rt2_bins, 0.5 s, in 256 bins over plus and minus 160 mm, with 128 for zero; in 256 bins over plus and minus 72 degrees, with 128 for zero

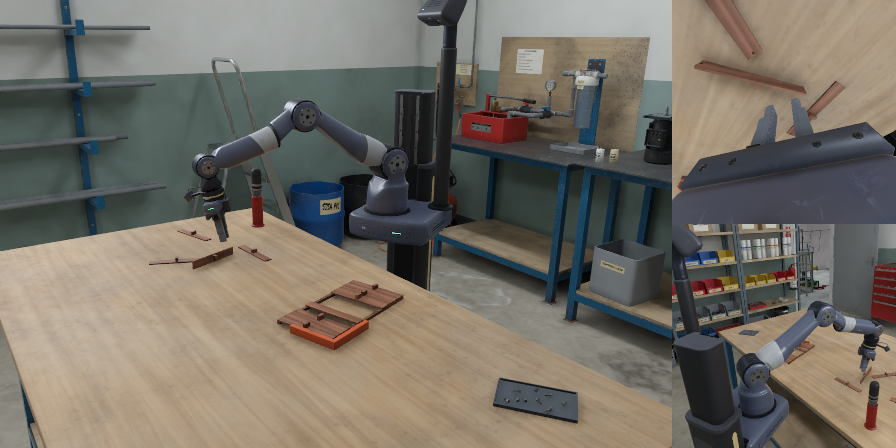R 557 -325 73, -10 16 -98, -89 -45 2, 24. Base. Camera 1920 819 660, -84 -46 -30, -48 88 0

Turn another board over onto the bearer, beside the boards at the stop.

0 145 129 126 77 120 93 205 128 128 128
